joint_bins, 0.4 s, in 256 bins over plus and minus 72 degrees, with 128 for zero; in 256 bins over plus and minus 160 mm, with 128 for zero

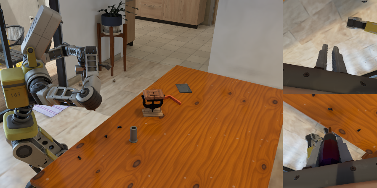R joints 109 58 -72 125 -61 110 84, 304 -209 308, 1 1 -100, -17 -99 -1, 32. L joints 84 40 -73 122 -86 104 -16, 348 127 189, 0 0 -100, -99 13 0, 12. Torso joints 352. Base. Camera -55 -1489 993, 40 79 -47, 90 -43 3

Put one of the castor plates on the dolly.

128 130 129 129 129 129 129 51 128 126 128 126 128 128 127 28 128 131 128 102
